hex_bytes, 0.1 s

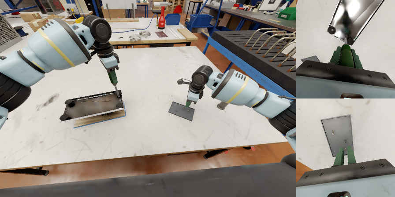R 239 474 364, 0 100 0, 37 0 93, 12. L -171 307 396, 0 100 0, -56 -1 83, 31. Base. Camera 536, 0 76 65, 100 0 0

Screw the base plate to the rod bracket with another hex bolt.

800800800800800800E4B8057FE80A800800800FDB800800800
